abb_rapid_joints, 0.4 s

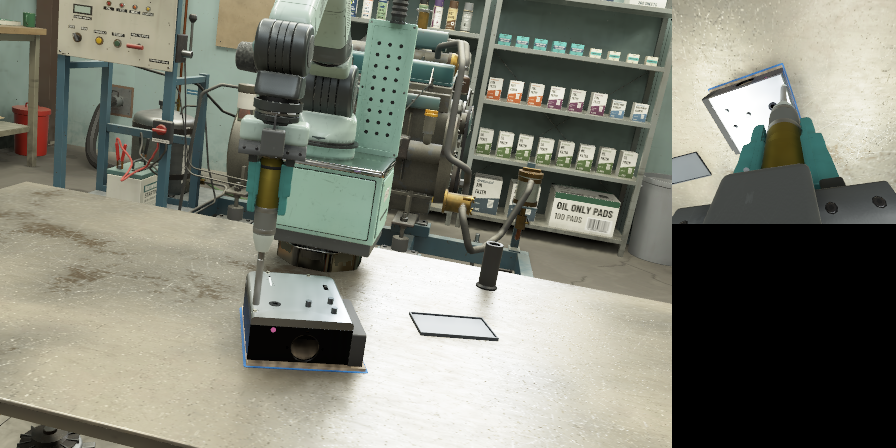R joints -5 42 0 84 0 55 -8, 555 15 247, 0 0 -100, 22 -98 0, 33. Camera 1536 284 501, -95 -16 -26, -20 97 14
MoveAbsJ [-4.6,41.7,-0.1,83.6,0.2,54.7,-8.2], vmax, fine, tool0;
g_MoveTo 33.5;

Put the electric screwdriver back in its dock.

MoveAbsJ [-7.8,38.6,0.8,84.3,-0.5,57.2,-7.4], vmax, fine, tool0;
g_MoveTo 0.5;
